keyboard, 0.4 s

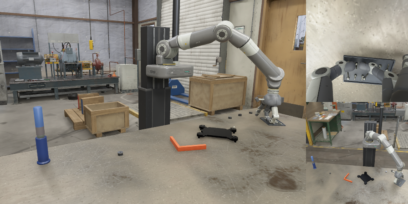R 711 413 1295, 0 100 -2, 7 2 100, 7, tips 0 -16 157, 30 124 157, 0 14 160, -30 125 157. Base. Camera 426, 0 22 98, 100 0 0

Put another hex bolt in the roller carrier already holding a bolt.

> f3 s1
